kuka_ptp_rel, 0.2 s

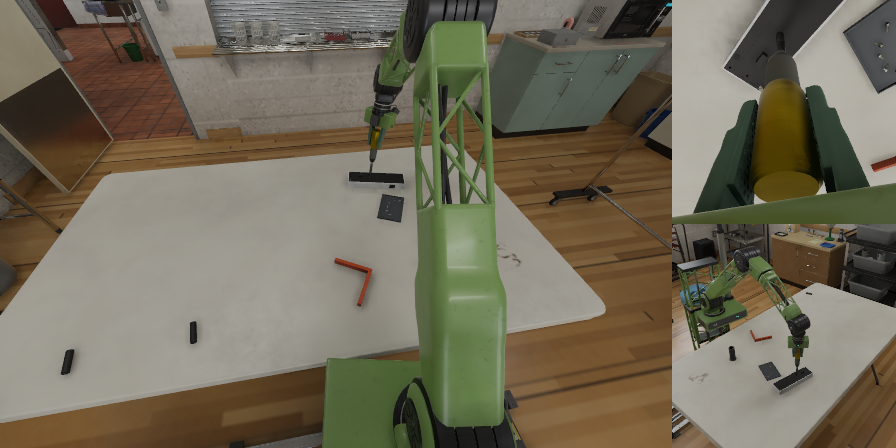R joints -3 45 80 6 62 37, 957 73 192, -12 10 -99, -61 -79 -1, 34. Torso joints 587. Base. Head 2 48. Camera 19 197 747, 67 2 -74, 3 -100 0

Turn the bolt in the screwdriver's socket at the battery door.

GRIP(0.0)
